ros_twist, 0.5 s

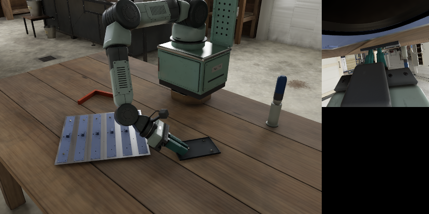R 370 264 21, -52 66 -55, -78 -62 0, 12. Camera 975 748 609, -63 -61 -48, -70 72 0

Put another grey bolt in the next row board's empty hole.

twist: {linear: {x: 0.000, y: -0.001, z: 0.019}, angular: {x: 0.00, y: 0.00, z: 0.00}}
gripper: {position: 0.000}
